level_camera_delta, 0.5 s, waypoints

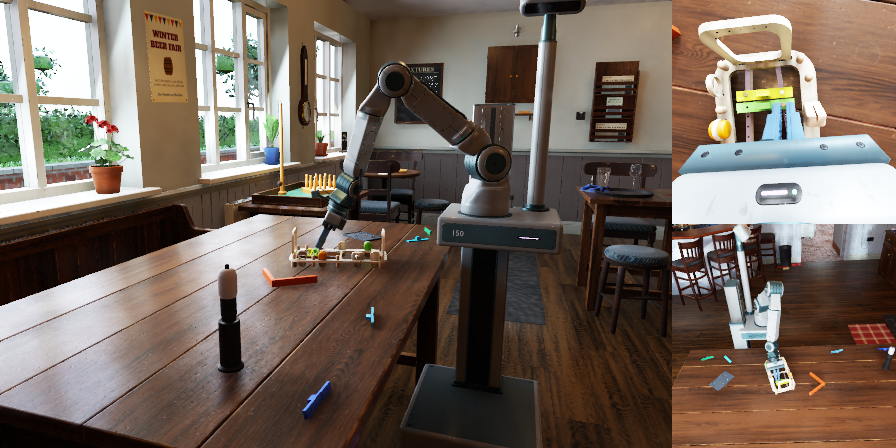R -54 390 1633, -44 90 3, 6 0 100, 6. Base. Camera 444, 0 19 98, 100 0 0

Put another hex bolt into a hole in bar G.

R500502500500499500499 B500500500
